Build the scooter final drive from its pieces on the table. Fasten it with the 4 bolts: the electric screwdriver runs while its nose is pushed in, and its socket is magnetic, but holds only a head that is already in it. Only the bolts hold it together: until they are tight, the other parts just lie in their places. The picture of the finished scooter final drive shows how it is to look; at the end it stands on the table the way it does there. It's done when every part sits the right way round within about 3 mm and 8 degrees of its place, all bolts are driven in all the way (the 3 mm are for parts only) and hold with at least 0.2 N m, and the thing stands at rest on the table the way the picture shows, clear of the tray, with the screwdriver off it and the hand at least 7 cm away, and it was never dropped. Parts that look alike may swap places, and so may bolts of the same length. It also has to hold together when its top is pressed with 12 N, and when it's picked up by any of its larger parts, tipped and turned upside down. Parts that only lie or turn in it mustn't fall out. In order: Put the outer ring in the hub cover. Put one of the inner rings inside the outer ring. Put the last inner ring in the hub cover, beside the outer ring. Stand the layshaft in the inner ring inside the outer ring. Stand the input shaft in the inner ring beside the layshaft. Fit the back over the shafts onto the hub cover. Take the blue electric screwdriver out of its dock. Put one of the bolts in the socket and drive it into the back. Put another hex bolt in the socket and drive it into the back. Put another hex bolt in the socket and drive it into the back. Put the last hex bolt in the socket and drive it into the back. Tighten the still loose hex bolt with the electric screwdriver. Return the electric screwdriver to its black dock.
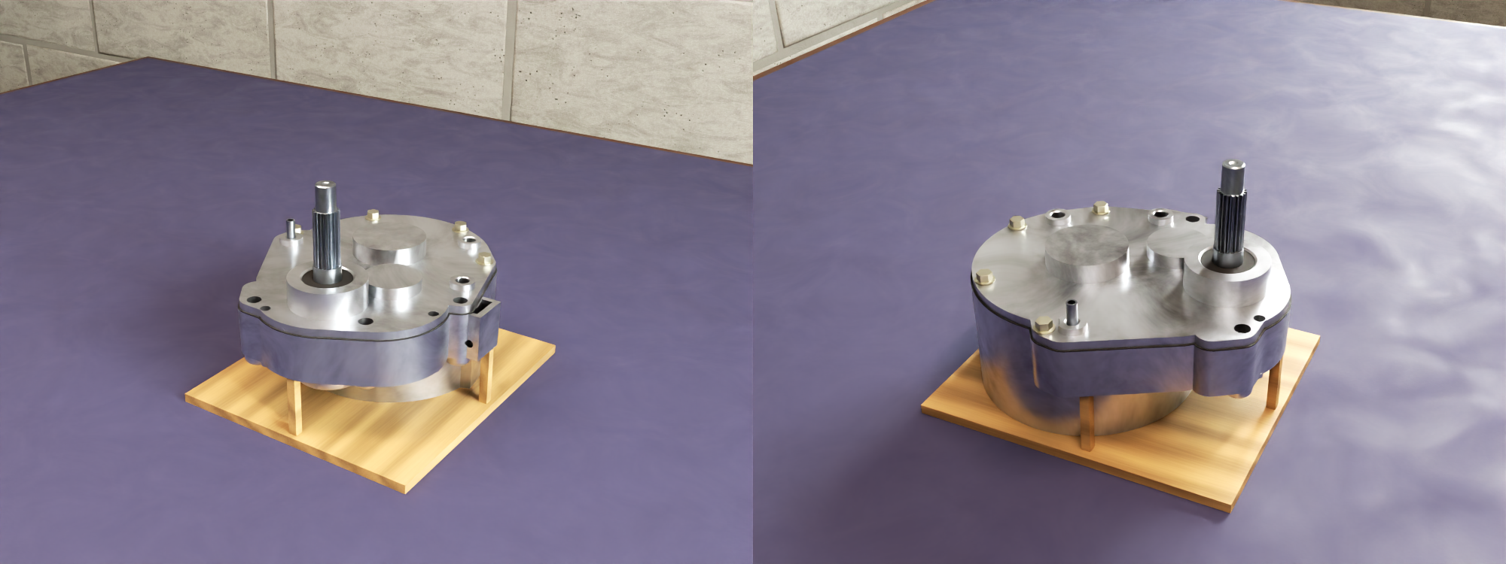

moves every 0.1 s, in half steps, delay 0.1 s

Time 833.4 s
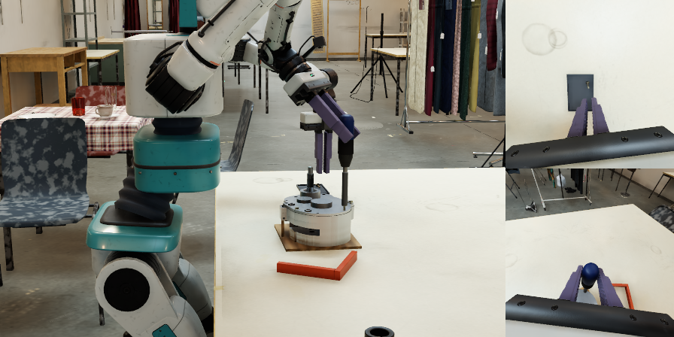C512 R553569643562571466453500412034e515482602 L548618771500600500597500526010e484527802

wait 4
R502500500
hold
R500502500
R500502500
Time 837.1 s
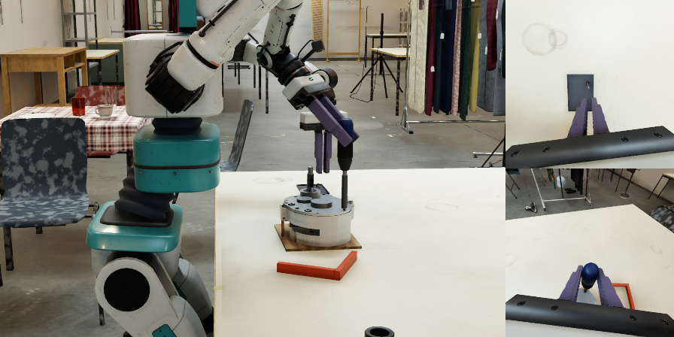C512 R553571643563570466453500412034e516482604 L548618771500600500597500526010e484527802

hold
R500506500
hold
R500506500
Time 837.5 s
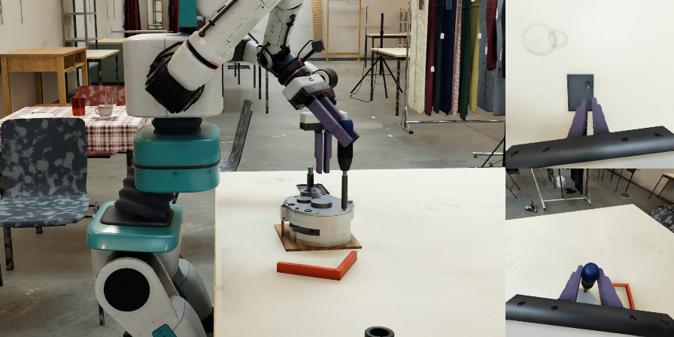C512 R552571643563570466453500412034e516482604 L548618771500600500597500526010e484527802

hold
R500506498
hold
hold
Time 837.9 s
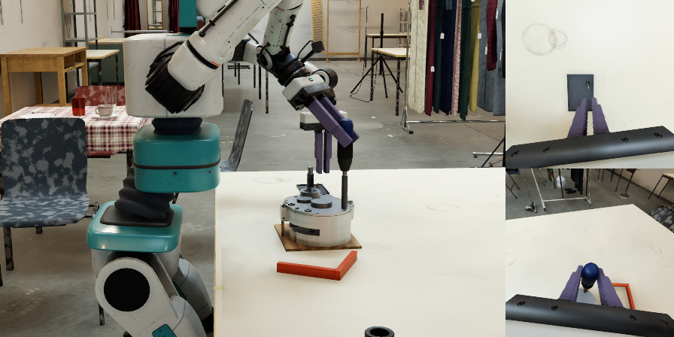C512 R552571643563570466453500412034e516482604 L548618771500600500597500526010e484527802

hold
R502506500
hold
hold
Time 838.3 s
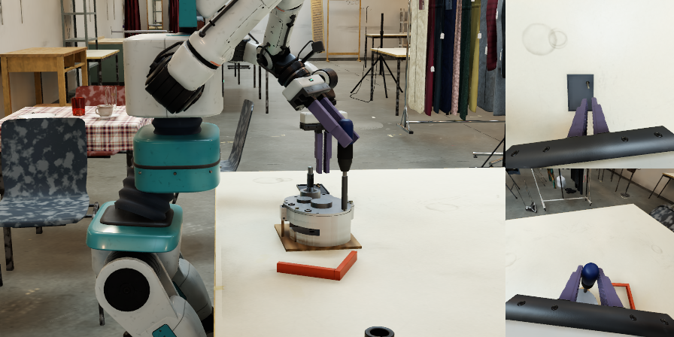C512 R553572643563570466453500412034e516483604 L548618771500600500597500526010e484527802

hold
hold
hold
hold
